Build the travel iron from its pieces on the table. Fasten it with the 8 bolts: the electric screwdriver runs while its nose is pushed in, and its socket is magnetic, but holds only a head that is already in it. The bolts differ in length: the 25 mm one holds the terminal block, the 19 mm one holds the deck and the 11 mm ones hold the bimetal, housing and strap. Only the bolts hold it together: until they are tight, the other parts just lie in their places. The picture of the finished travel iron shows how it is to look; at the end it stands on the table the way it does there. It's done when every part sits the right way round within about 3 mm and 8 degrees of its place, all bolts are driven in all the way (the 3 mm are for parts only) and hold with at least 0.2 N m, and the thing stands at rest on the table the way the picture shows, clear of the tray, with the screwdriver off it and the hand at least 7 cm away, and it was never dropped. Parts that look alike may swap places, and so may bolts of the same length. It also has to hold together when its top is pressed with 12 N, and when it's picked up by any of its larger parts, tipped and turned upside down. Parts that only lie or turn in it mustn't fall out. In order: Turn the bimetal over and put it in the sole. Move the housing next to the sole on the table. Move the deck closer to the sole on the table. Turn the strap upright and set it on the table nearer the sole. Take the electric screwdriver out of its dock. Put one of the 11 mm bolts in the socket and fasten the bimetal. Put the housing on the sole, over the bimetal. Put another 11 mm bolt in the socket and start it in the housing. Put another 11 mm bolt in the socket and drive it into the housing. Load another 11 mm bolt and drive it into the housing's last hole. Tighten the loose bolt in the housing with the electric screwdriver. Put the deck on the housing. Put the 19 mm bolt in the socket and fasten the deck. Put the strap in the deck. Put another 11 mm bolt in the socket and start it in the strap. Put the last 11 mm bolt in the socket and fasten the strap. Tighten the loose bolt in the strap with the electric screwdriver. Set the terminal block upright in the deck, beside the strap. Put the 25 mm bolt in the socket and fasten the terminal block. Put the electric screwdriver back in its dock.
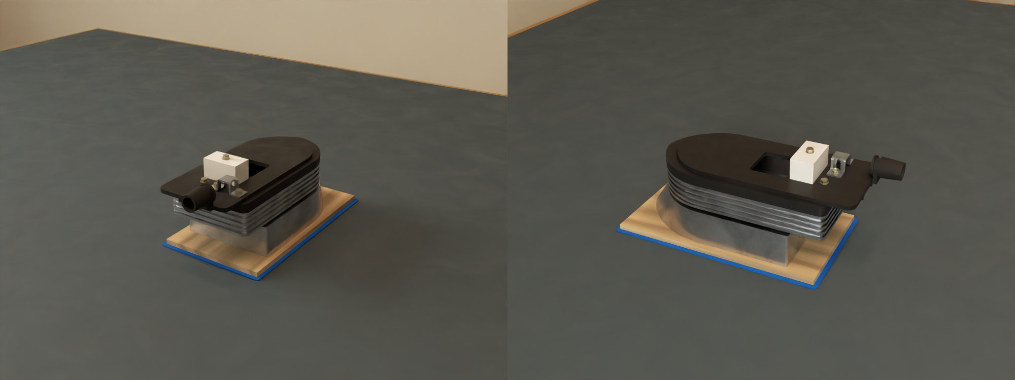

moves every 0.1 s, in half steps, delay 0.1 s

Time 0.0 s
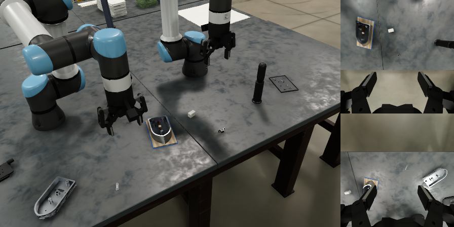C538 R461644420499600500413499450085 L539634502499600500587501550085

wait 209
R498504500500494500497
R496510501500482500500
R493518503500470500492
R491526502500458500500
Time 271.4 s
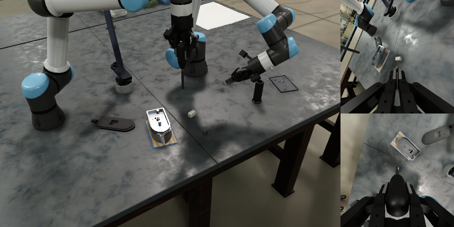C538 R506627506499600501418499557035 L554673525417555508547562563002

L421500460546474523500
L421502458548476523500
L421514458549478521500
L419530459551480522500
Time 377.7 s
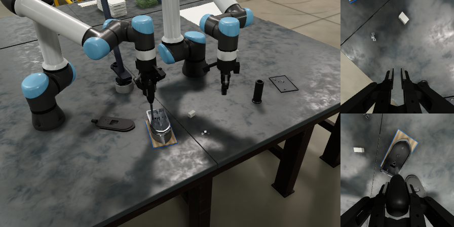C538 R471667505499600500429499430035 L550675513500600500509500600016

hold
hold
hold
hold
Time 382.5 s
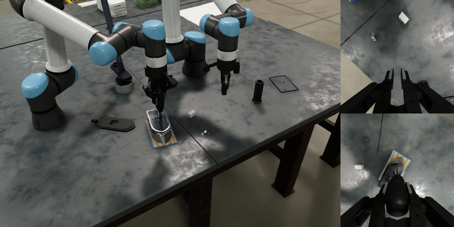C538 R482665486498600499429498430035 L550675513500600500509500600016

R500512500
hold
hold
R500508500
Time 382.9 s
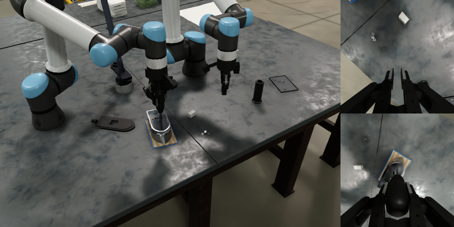C538 R482666486498600500429498430035 L550675513500600500509500600016

R500510500
hold
hold
R498510500
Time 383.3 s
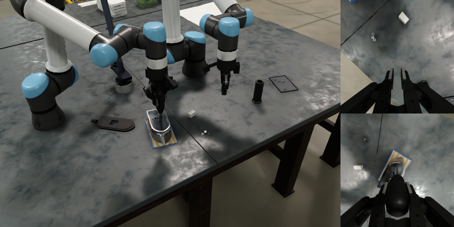C538 R482666486498600500429498430035 L550675513500600500509500600016

hold
hold
hold
R500510502
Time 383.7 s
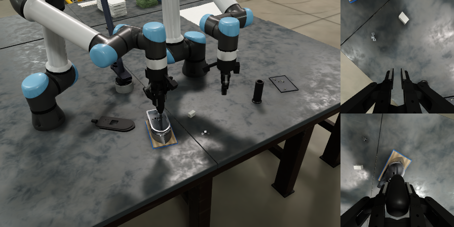C538 R482666486498600500429499430035 L550675513500600500509500600016

hold
hold
R498510500
hold
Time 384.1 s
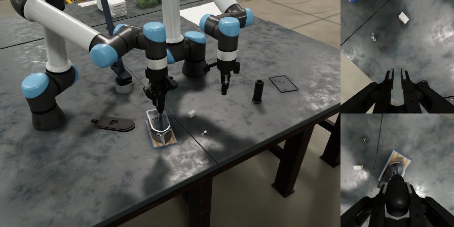C538 R482666486498600499429498430035 L550675513500600500509500600016

hold
R500510500
hold
hold
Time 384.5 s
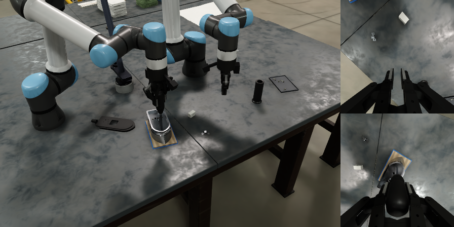C538 R482666486498600500429498430035 L550675513500600500509500600016

hold
R498510500
hold
hold
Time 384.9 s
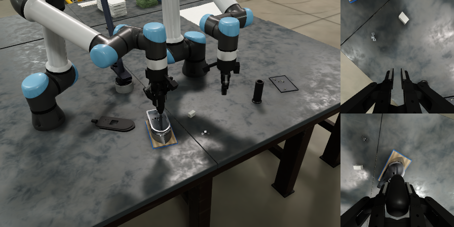C538 R482667486498600500429498430035 L550675513500600500509500600016

R500510502
hold
hold
R498510500
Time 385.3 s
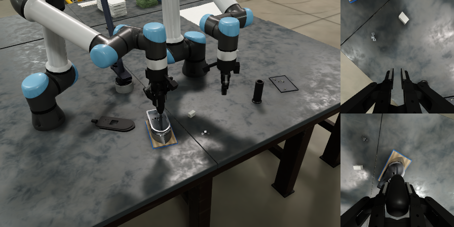C538 R482667486498600499429498430035 L550675513500600500509500600016

hold
R500512500
hold
hold
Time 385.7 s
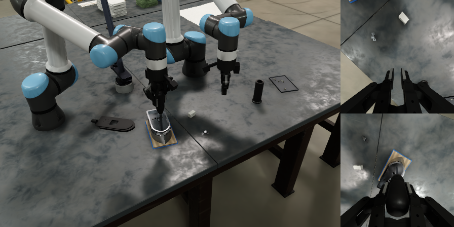C538 R482667486498600500429498430035 L550675513500600500509500600016

hold
hold
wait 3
R498510500
hold
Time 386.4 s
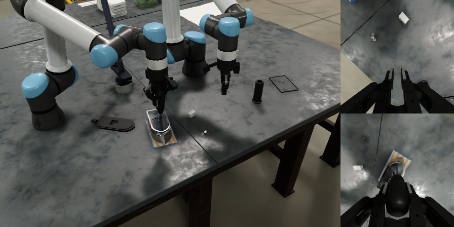C538 R482667486498600500429498430035 L550675513500600500509500600016

hold
hold
hold
hold
